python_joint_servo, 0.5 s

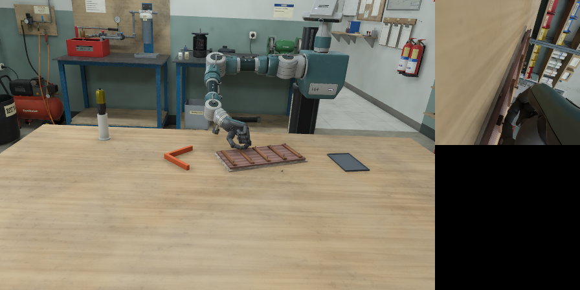R joints 67 91 -93 93 -4 38 3, 519 -405 29, 88 5 -47, -5 100 0, 0, tips 18 40 106, 19 52 108, 6 44 72, -10 40 64, -22 39 58. Torso joints 541. Base. Camera 1684 -524 527, -92 2 -38, 1 100 4
arm.servo_j([1.175, 1.594, -1.624, 1.628, -0.074, 0.660, 0.056])
arm.gripper.move(0.000)
arm.move_thumb(0.018, 0.040, 0.106)
arm.move_index(0.019, 0.052, 0.108)
arm.move_middle(0.006, 0.044, 0.072)
arm.move_ring(-0.010, 0.040, 0.064)
arm.move_little(-0.022, 0.039, 0.058)
torso.move(0.541)
base.move(0.000, 0.000, 0.000)

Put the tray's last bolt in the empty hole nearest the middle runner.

arm.servo_j([1.174, 1.598, -1.625, 1.629, -0.073, 0.662, 0.053])
arm.move_little(-0.021, 0.039, 0.058)
